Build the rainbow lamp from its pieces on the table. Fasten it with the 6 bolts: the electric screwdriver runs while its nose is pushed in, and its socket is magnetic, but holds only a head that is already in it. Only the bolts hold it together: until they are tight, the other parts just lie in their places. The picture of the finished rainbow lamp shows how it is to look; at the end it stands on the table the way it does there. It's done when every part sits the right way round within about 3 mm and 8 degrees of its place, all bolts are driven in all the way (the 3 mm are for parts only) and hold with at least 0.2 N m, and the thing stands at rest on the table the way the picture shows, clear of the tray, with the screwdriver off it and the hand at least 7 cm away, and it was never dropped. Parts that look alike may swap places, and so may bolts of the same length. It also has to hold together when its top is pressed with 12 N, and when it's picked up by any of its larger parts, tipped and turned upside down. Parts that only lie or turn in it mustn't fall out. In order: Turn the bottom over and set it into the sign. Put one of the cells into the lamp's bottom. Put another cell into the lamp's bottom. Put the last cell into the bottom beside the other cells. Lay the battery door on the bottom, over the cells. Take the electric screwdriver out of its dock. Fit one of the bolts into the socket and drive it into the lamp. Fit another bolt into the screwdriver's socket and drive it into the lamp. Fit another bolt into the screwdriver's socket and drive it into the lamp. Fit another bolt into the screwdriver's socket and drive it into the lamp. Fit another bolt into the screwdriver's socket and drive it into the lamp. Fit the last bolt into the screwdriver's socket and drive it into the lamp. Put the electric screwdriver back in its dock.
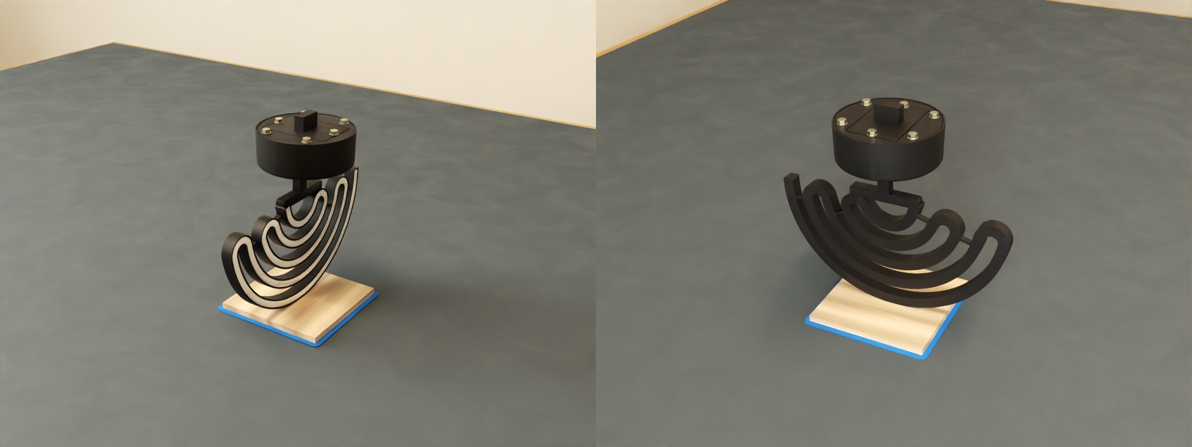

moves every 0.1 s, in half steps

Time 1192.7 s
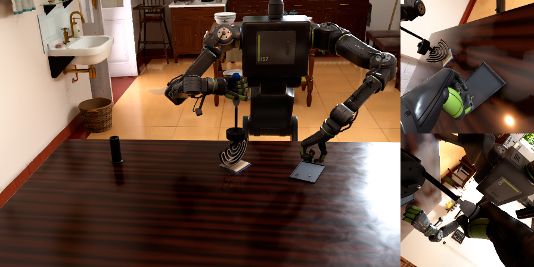C523 R542633642590510458541512590000t535563603i520536569m505535569r491531564l478530562e469648705 L597694618498598480582490444000t518464606i518442608m507457574r490460566l479461559e666615657

R503504502
hold
hold
R502504501r500511491
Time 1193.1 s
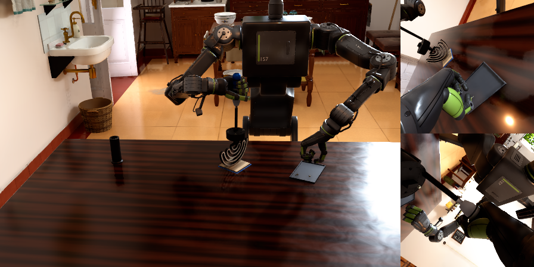C523 R543633642590510458541513590000t535563603i520536569m506535569r491531564l478530562e469648705 L597694618498598480582490444000t518464606i518442608m507457574r490460566l479461559e666615657

hold
Rm500509486
hold
R503504502r499510491
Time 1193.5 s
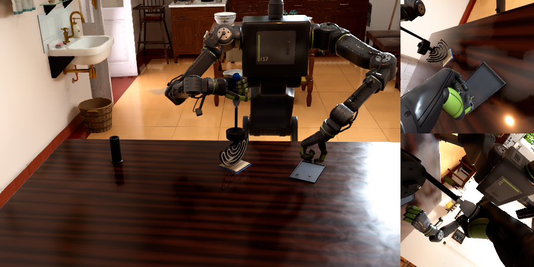C523 R542633642590510458541512590000t535563603i520537569m506535569r492531564l478530562e469648705 L597694618498598480582490444000t518464606i518442608m507457574r490460566l479461559e666615657

hold
hold
hold
Rr498510491
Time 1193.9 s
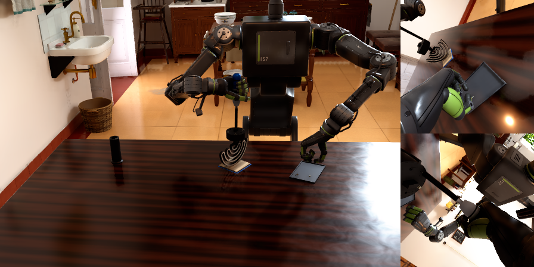C523 R543633642590511458541512590000t535563603i520537569m506535569r491531565l478530562e469648705 L597694618498598480582490444000t518464606i518442608m507457574r490460566l479461559e666615657

R500504503
hold
R503504502
R503504502
